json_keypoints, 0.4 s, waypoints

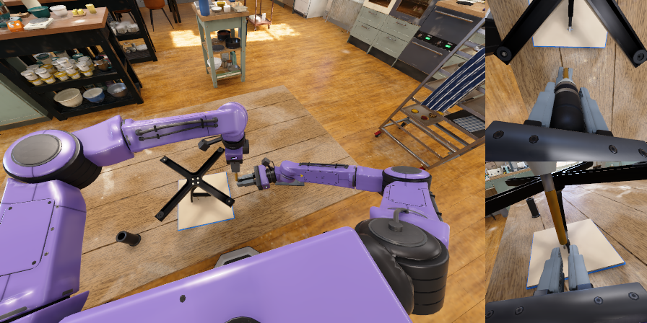R 428 -92 125, 17 95 -28, 98 -18 0, 13. L 431 -79 268, 0 -1 -100, 97 -22 0, 34. Base. Camera 119 -19 755, 54 -15 -83, -27 -96 0
{"right": {"points": [407.9, -205.7, 158.8, 412.0, -89.3, 125.5, 444.3, -95.1, 125.4]}, "left": {"points": [431.0, -78.0, 388.2, 457.3, -85.0, 268.2, 404.4, -72.9, 268.2]}, "base": [0.0, 0.0, 0.000]}

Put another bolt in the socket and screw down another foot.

{"right": {"points": [407.5, -205.7, 158.9, 411.6, -89.3, 125.8, 443.9, -95.0, 125.8]}, "left": {"points": [444.7, -73.3, 483.5, 454.6, -75.6, 363.5, 434.6, -72.9, 363.5]}}
